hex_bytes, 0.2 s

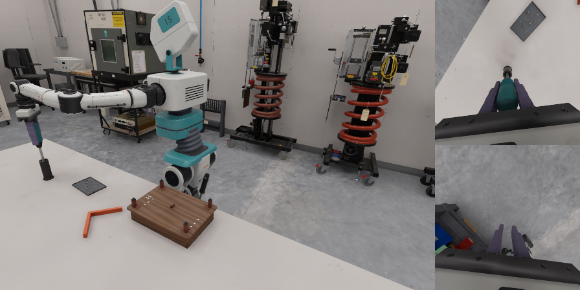R -518 560 1824, 1 100 0, 97 -1 24, 23. L -861 473 1061, 0 100 1, 28 1 -96, 37. Base. Camera 687, 1 40 92, 100 -4 0

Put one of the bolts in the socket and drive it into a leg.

800800800800800800D2380E7FE6D5800800800FFF800800800
